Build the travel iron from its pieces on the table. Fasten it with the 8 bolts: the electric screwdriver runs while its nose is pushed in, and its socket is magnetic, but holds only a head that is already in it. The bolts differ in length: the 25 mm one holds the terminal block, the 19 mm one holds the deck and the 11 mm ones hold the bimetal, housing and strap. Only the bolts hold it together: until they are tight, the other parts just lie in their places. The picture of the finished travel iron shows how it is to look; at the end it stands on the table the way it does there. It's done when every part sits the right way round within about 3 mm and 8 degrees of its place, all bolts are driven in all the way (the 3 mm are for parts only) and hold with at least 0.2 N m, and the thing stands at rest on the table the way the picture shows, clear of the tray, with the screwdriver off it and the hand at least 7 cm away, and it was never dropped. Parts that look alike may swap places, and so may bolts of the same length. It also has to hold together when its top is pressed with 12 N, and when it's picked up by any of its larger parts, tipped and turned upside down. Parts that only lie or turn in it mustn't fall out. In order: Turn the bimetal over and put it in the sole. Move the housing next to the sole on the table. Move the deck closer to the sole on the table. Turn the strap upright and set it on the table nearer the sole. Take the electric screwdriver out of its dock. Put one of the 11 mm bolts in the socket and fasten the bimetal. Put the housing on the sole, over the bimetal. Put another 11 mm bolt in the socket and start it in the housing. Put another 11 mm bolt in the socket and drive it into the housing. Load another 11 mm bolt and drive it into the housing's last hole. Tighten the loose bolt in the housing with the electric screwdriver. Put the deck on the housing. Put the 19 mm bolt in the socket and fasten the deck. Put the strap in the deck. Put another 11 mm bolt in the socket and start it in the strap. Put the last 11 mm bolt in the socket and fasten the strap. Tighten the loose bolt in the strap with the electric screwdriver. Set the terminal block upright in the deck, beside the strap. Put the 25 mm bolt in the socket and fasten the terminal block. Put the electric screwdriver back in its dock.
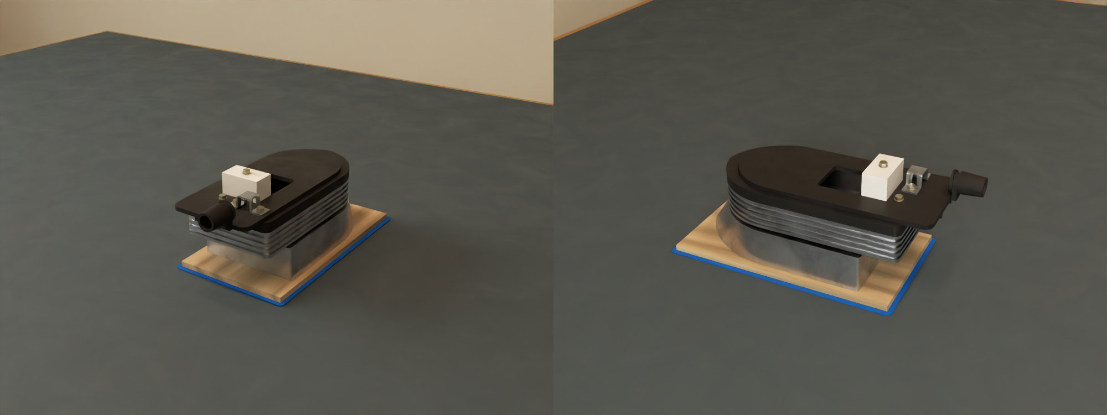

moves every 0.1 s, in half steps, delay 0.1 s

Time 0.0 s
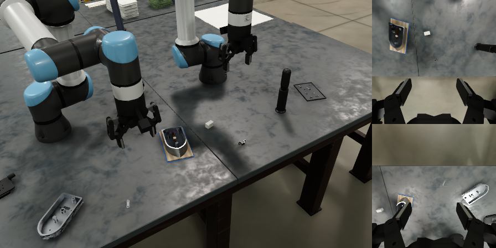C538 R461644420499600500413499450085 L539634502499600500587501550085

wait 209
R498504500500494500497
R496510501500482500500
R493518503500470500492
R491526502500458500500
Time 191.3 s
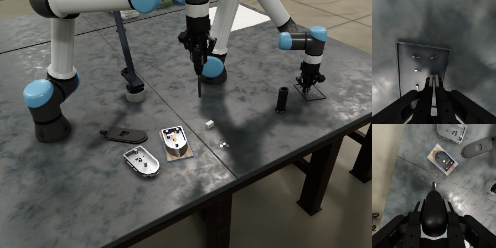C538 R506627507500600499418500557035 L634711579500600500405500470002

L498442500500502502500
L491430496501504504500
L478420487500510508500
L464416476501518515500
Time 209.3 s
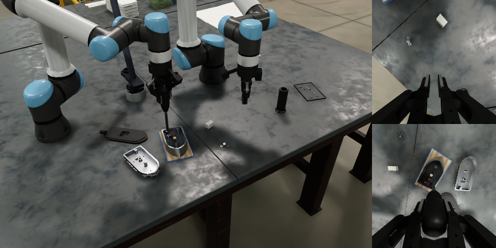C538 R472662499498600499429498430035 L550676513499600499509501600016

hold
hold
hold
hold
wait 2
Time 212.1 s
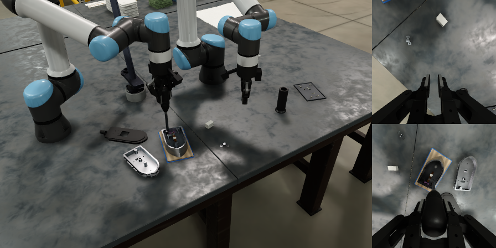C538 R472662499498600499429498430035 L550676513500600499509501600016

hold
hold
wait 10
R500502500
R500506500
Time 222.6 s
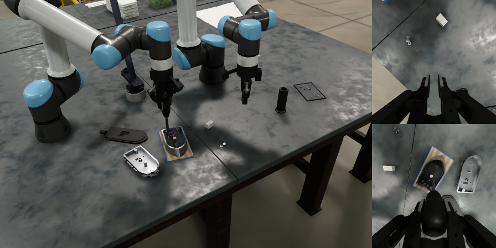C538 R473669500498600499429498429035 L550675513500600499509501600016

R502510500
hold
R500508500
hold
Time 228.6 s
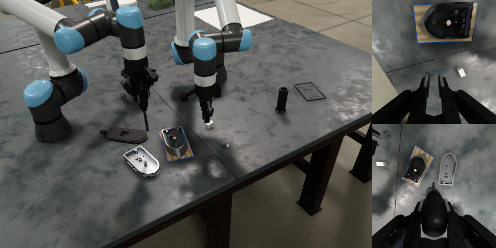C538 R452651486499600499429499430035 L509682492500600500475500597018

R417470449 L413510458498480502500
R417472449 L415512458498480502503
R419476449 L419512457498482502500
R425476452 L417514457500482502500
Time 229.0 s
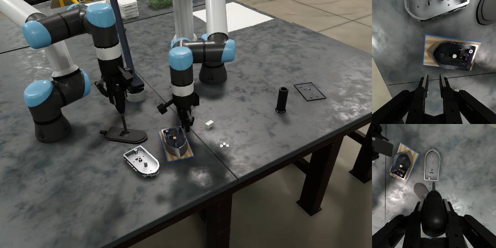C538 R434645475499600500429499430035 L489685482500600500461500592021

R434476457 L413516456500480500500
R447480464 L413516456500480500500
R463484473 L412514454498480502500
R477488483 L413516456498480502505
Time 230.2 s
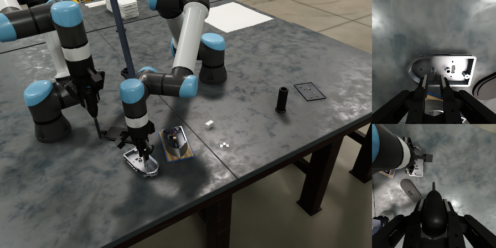C538 R417639464498600499429498430035 L452701464500600500436500577023

hold
hold
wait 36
L500510500
L500524498
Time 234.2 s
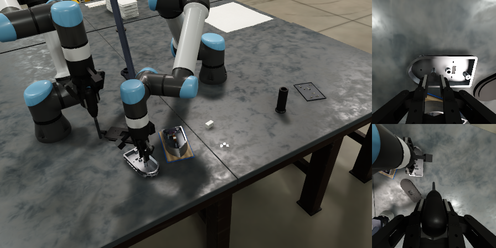C538 R417639464498600499429498430035 L452702464500600500436500577023

L500528498
L500522500
L500518500
L500518500
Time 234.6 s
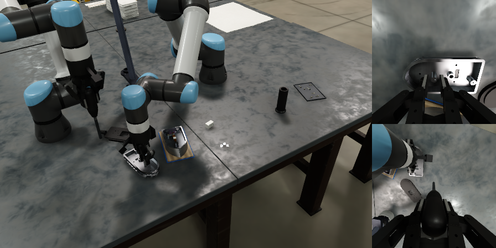C538 R417639464498600499429498430035 L452707464500600500436500577023

L502512500
hold
L500500498
L498500500500500500477
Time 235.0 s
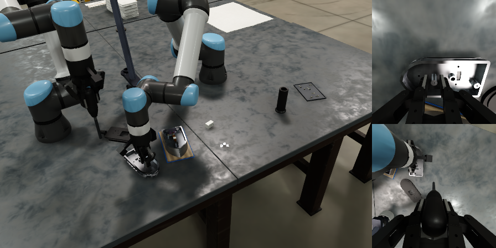C538 R417639464498600499429498430035 L453709464500600500436500577023

L500500500
hold
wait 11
L500498500
L498484500
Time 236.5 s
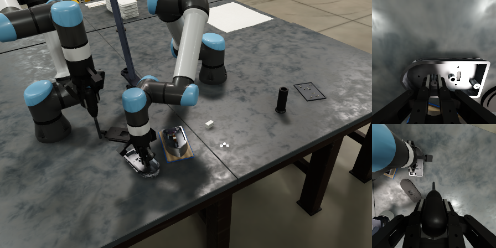C538 R417639464498600499429498430035 L452709464500600500436500577012

L498466498
L504448501500502500500
L510442510500504500500
L524444528500510500500
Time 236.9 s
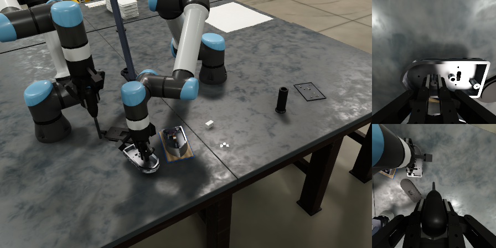C538 R417639464498600499429498430035 L453701464500600500436500577012

L544456549502518498500
L558464562502526500500
L562466569502528500500
L562466569502528498500
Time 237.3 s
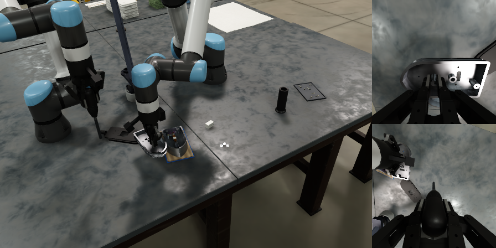C538 R417639464498600500429499430035 L463692475500600499449500586012

L559464566500528498500
L556472562502528498500
L549484554502524498500
L536510539502518498500
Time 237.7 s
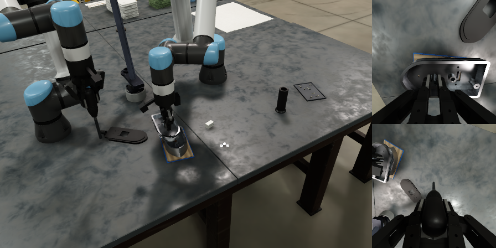C538 R417639464498600499429499430035 L477686491500600499470501595012

L520534521502510500500
L508544510
L501536504
L500520502
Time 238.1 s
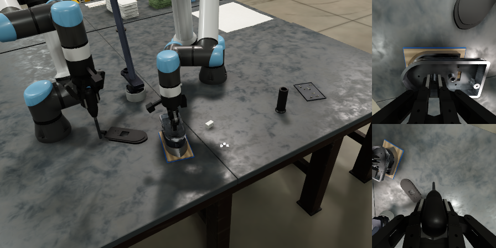C538 R417639464498600499429498430035 L480693494500600500474500597012

L500508502
hold
hold
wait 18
L500502500
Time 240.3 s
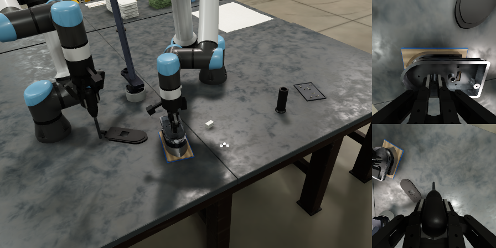C538 R417639464498600499429498430035 L480695494500600500474500597012

L500506500
L500510500
L500510500
L500510500
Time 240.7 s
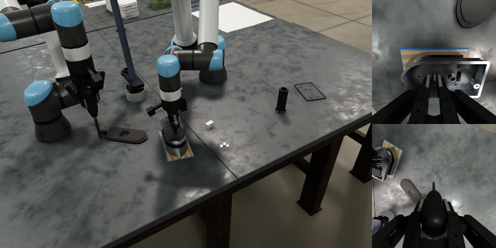C538 R417639464498600499429498430035 L480696494500600500474500597012

L500510498
L500510498500500502500
L500510500
L500508500
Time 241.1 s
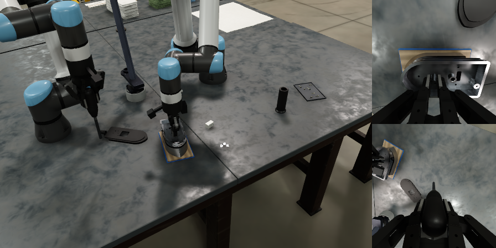C538 R417639464498600499429498430035 L480699494499600500474500597012

L500508500
L500506500
L500498500
hold
hold
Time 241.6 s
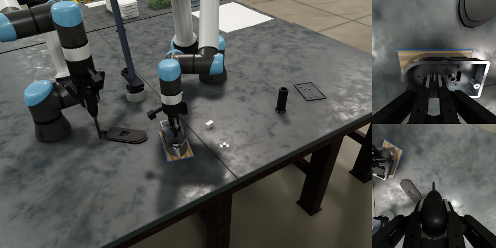C538 R417639464498600499429498430035 L480700494499600500474500597012

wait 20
L502498500500498500500
hold
hold
L500498502
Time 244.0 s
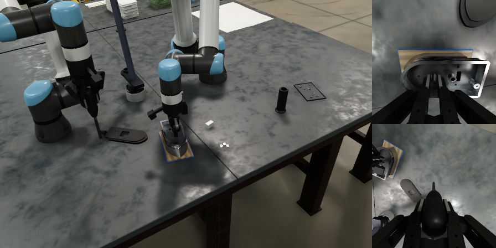C538 R417639464498600499429498430035 L480700494499600500474500596012

hold
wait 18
L498500500
hold
hold
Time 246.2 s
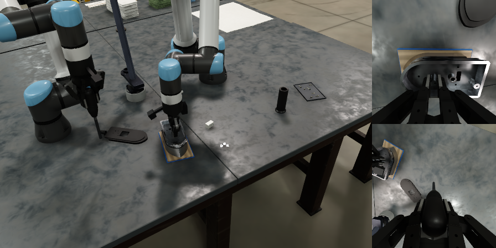C538 R417639464498600499429498430035 L480700494499600500474500596012

hold
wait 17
L500500500500500500514
L500500500500500500507
hold
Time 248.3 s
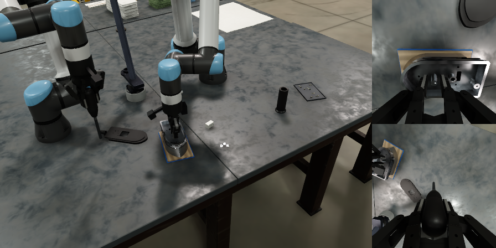C538 R417639464498600499429498430035 L480700494499600500474500596026

hold
hold
hold
L500492500
L502480498
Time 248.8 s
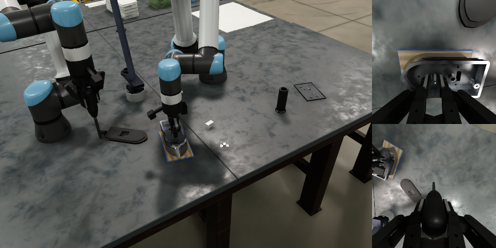C538 R417639464498600499429498430035 L480700494499600500474500596019

L502472498
L502472500
L500470500
L500474500
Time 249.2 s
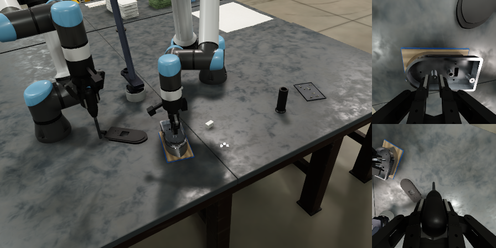C538 R417639464498600499429498430035 L480695494499600500474500596019

L500480500
hold
hold
hold
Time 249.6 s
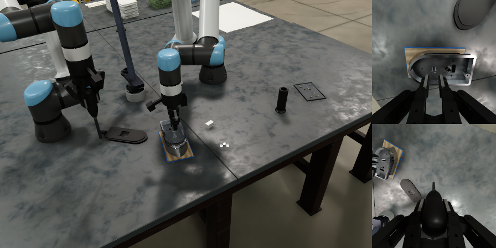C538 R417639464498600499429498430035 L480690494499600500474500596019

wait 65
R502498500 L500496500
R517494508500508500500 L502480500
R533492516500516500500 L508462502500496500500
R550490525500522500500 L530456513502484500500
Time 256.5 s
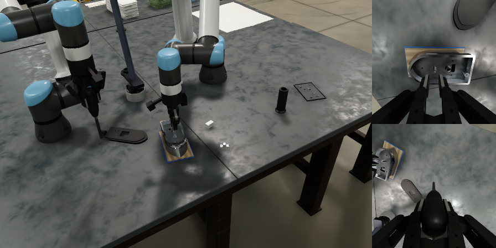C538 R419639465498600499427498431035 L480689494499600500474500596019

R564490535500530500500 L554458524502472500500
R575488539500534498500 L572470535500470500500
R582490539500538498500 L583480539500474498500
R585488542500540498500 L593488543500494498500
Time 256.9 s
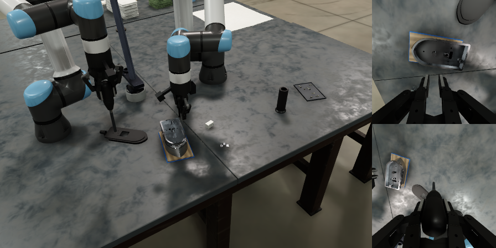C538 R432637472498600499414498448035 L491680499499600500458500591019

R587488544500538498500 L596492546500516498500
R587486542500538498500 L590496545502538500500
R591486541502540498500 L587496540502554498500
R587486540502538498500 L582500537500558498500
